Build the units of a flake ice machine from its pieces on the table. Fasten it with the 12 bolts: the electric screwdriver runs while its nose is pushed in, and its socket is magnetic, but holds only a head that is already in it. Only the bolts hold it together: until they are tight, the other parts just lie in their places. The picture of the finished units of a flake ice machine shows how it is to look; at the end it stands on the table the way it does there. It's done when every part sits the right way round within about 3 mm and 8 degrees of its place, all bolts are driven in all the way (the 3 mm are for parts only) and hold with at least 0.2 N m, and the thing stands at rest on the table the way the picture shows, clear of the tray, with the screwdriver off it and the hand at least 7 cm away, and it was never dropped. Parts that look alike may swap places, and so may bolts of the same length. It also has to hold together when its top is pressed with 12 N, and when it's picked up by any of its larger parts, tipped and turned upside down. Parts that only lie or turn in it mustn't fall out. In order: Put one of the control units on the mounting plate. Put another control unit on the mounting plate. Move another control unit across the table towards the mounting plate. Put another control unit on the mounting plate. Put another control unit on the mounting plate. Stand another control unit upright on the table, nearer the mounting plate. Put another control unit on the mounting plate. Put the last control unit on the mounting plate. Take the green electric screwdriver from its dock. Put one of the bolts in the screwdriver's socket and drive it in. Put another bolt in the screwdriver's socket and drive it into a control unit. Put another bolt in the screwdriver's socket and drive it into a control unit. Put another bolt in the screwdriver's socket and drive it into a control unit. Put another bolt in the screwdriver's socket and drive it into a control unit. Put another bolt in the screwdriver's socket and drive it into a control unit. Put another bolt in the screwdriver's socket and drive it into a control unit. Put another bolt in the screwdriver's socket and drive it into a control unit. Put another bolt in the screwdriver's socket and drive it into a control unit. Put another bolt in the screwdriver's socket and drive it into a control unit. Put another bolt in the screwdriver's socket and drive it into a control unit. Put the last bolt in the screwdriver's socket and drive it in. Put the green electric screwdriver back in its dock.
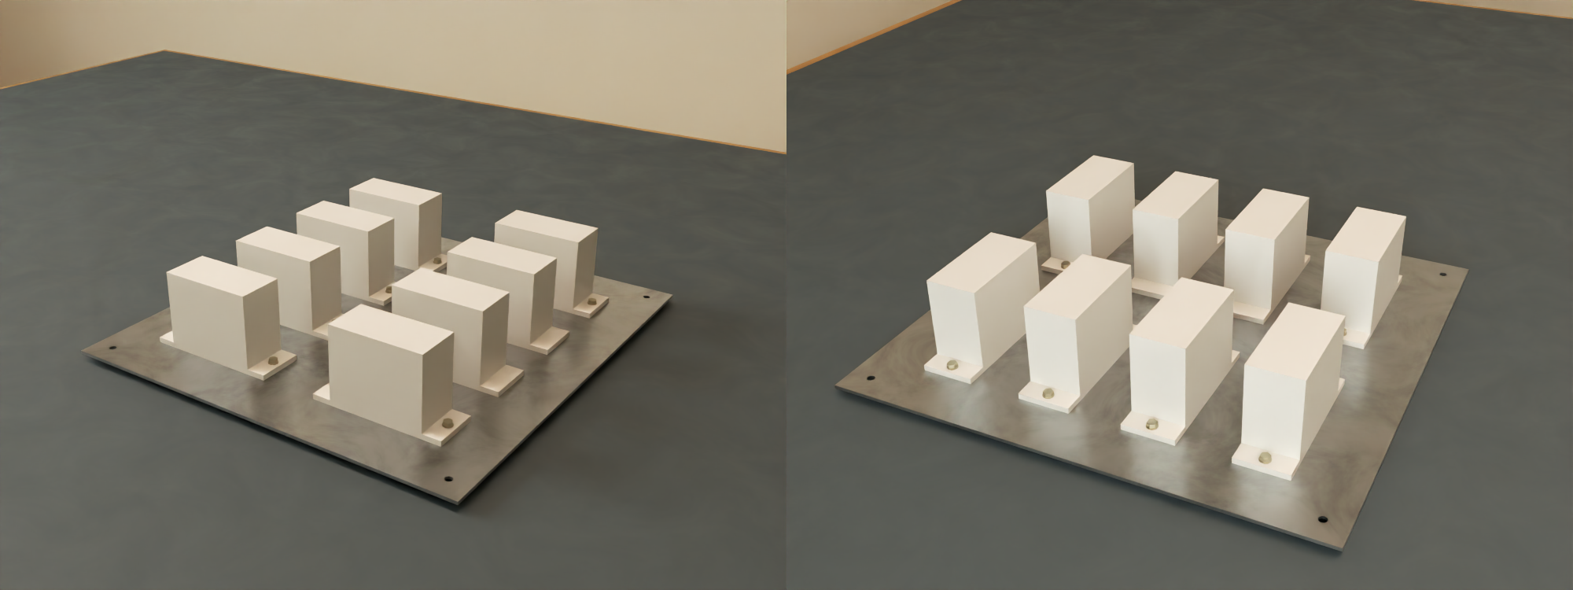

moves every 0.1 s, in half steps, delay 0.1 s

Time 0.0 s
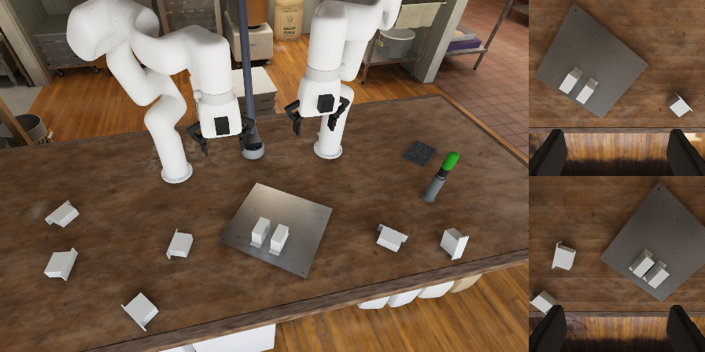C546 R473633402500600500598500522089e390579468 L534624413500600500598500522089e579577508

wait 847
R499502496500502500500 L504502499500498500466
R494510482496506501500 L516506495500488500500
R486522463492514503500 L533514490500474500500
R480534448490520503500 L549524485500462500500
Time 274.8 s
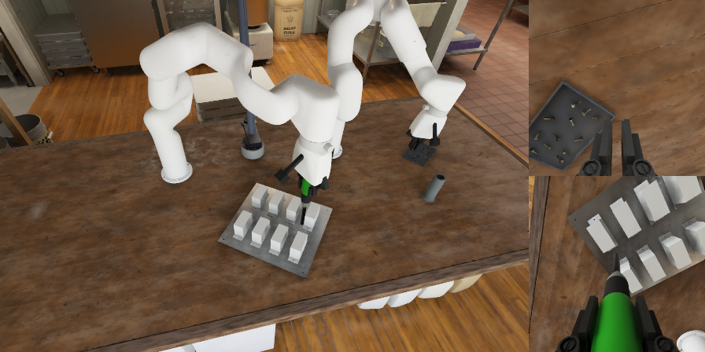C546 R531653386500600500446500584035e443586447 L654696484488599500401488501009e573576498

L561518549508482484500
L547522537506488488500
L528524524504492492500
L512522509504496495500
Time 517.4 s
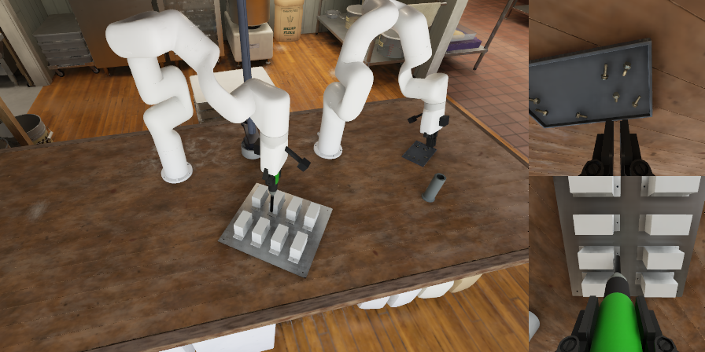C546 R508667409501600501458502409035e419577462 L681707499519594473581501559006e594580506

R500508500 L497524500
R500506500 L497520500
R500506500 L500514500
R500506500 L502508499
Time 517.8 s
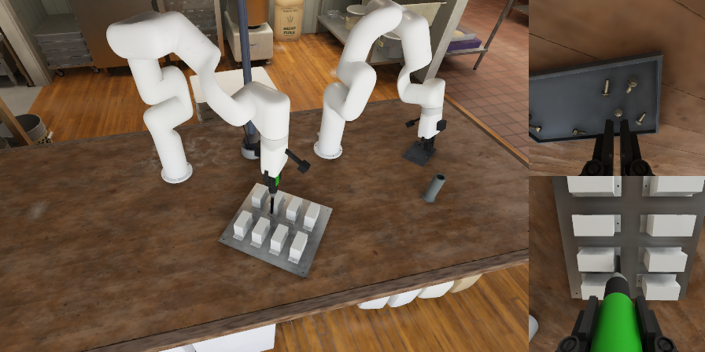C546 R508669409501600501458502409035e419577462 L681711499519594473581501559006e598581508

R499504498 L500506500
L500504500
hold
R502506499
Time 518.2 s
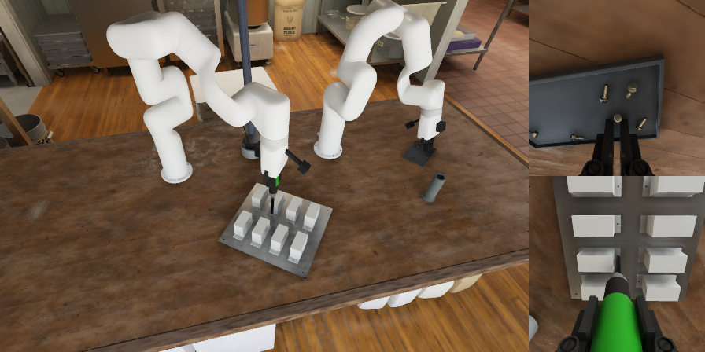C546 R508669409501600501458502409035e420577461 L681712499519594473581500559006e600582509

R503506500
R501502504
R498494504
R496498501
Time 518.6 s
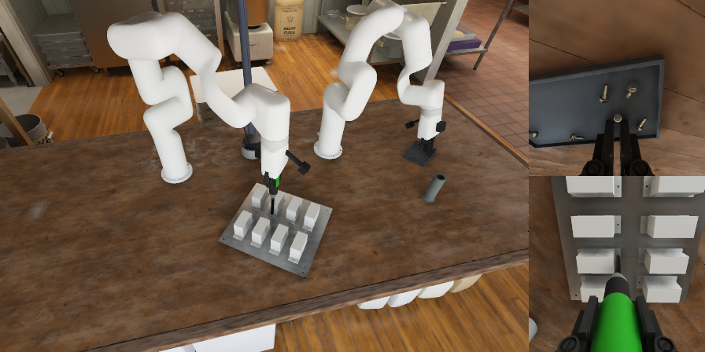C546 R508670409501600501458501409035e420577461 L681713499519594473581500559006e600582509

hold
R499500498
R502500499
hold
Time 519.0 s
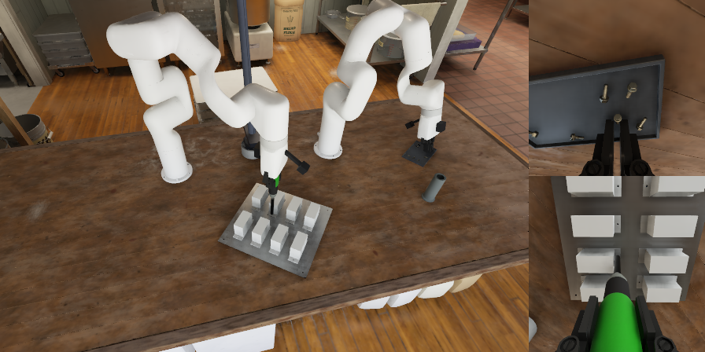C546 R508670409502600501458502409035e419577462 L681712499519594473581500559006e600582509

hold
hold
hold
hold
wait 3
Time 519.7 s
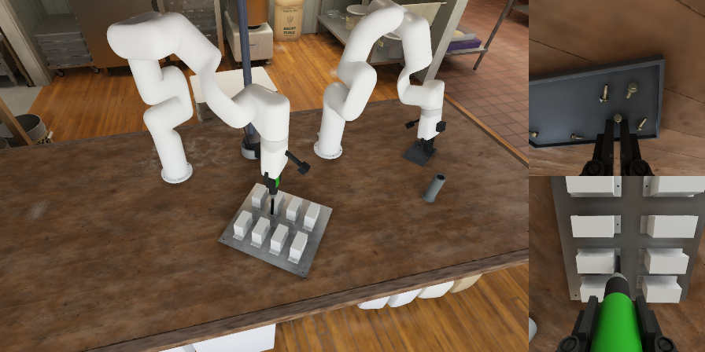C546 R508670409501600501458501409035e420577461 L681713499519594473581500559006e600582509

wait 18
R500500500 L500502500500500500495
R500502500
R501504502
R501506502
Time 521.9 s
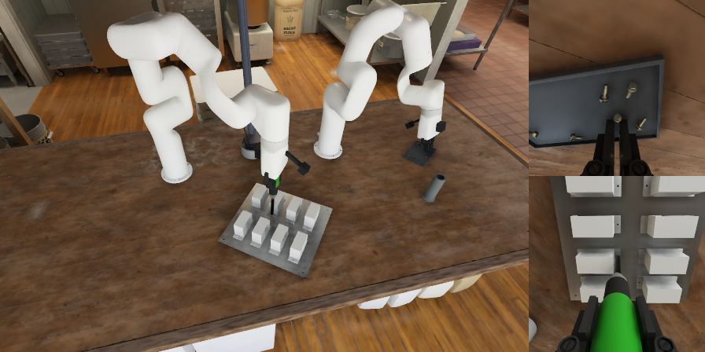C546 R508671409501600501458501409035e420577461 L681713499519594473581500559003e600582509

R502506503 L500498500
R497506502
R494506502 L500504500
R496506498
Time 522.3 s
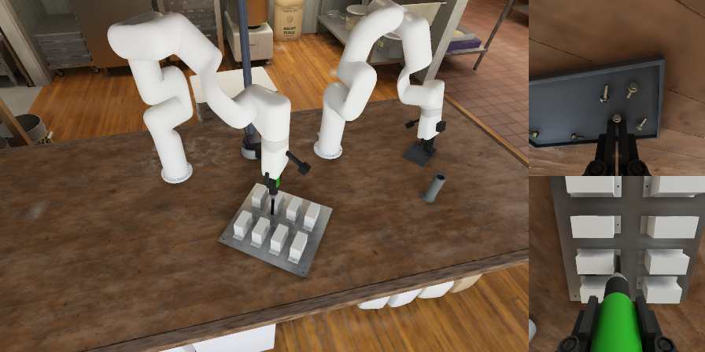C546 R508671409501600500458501409035e420577461 L681712499519594473581500559002e600582509

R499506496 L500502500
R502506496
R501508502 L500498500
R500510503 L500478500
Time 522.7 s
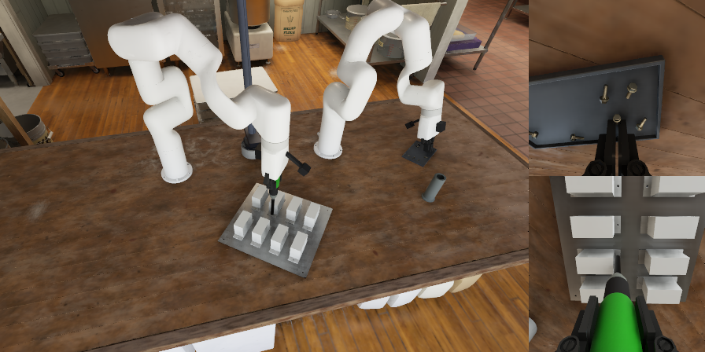C546 R508671409501600502458502409035e420577461 L681713499519594473581500559002e600582509

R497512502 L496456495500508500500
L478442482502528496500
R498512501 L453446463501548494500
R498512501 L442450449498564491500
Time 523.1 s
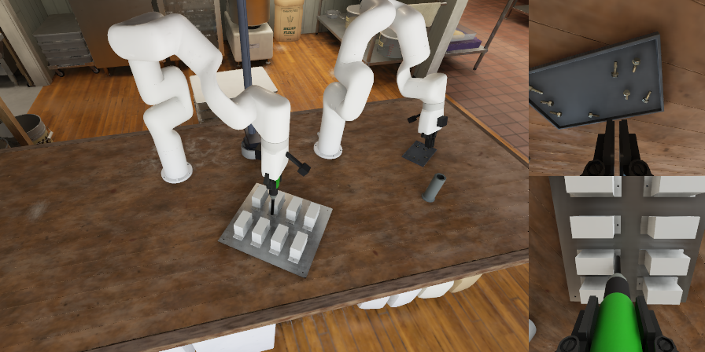C546 R508671409501600501458501409035e420577461 L677703496517594471588498547004e592579506

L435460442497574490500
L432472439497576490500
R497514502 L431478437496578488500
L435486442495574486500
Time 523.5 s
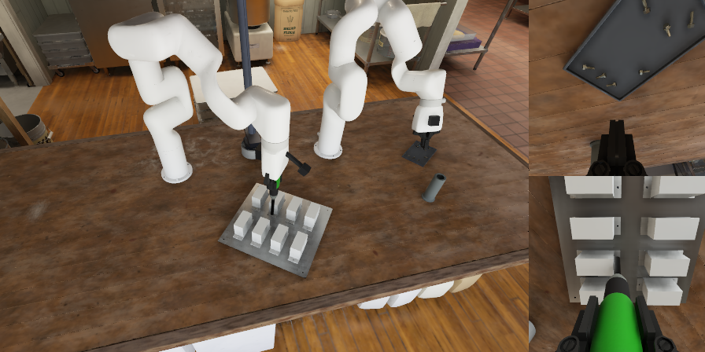C546 R508672409502600501458501409035e420577461 L663695483507593463599490495000e577576499

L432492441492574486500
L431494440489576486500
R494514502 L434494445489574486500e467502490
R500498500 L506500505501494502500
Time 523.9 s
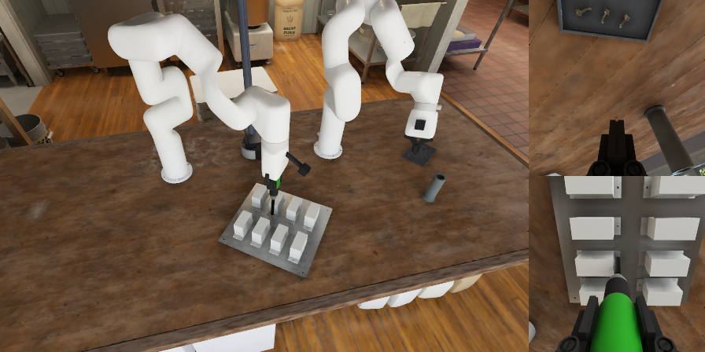C546 R508672409502600500458501409035e420577461 L649693471495590457580478444000e567576497

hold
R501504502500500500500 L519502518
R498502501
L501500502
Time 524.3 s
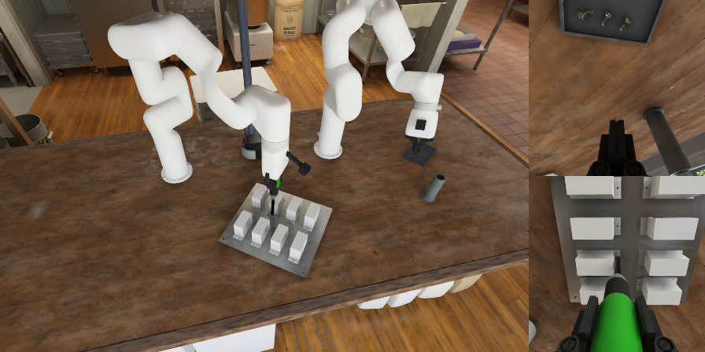C546 R509671409501600501458501409035e420577461 L651694473497591458585480451000e567576496

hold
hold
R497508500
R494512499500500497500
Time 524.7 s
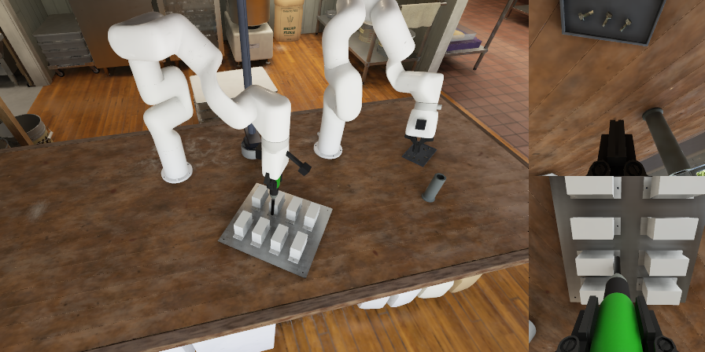C546 R509671409501600500458501409035e420577461 L651694473497591458585480451000e567576496

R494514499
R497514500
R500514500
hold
